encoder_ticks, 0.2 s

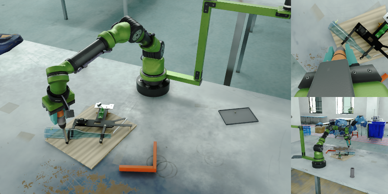R joints -5 47 -28 60 -25 93 67, 513 -150 153, -12 -29 -95, -94 35 1, 35. Camera 1054 430 787, -73 -33 -60, -41 91 0
1991,2588,1728,2736,1758,3105,2811,35

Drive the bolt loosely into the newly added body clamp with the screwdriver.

1991,2587,1728,2736,1758,3106,2811,0
